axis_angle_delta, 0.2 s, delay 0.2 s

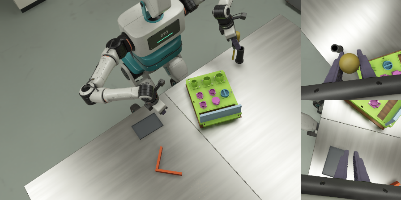R 434 -250 169, -5 24 -97, 100 8 -3, 14. L 413 262 245, 20 29 -94, 83 -56 0, 35. Base. Camera 1211 -631 1663, -49 21 -85, 58 80 -14

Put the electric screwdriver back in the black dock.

right position: 0.0 0.0 0.0; rotation: -0.85 -0.51 -0.14 0.1
left position: -3.2 7.9 1.7; rotation: 0.13 -0.05 0.99 11.6; gripper: 2.4
base: 0.0 0.0 0.0
